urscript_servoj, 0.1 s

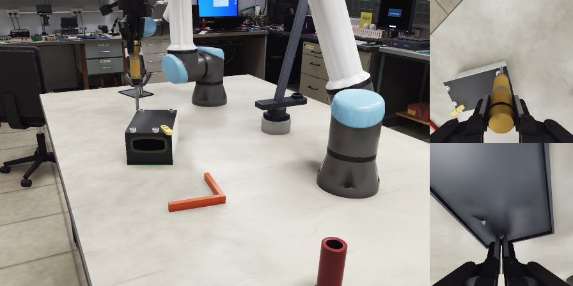R joints -72 3 137 117 81 -160, 305 -624 31, 2 41 -91, -100 6 1, 2. L joints 42 21 73 93 90 2, 449 -107 299, 1 0 -100, -64 -77 0, 30. Camera 755 1112 471, -40 -84 -36, -91 42 1
servoj([-1.2556, 0.0494, 2.3930, 2.0492, 1.4194, -2.7974]) # right
rq_move(250) # right
servoj([0.7302, 0.3588, 1.2684, 1.6304, 1.5742, 0.0389]) # left
rq_move(167) # left

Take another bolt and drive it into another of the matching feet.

rq_move(255) # right
servoj([0.7293, 0.3595, 1.2740, 1.6362, 1.5727, 0.0380]) # left
rq_move(254) # left
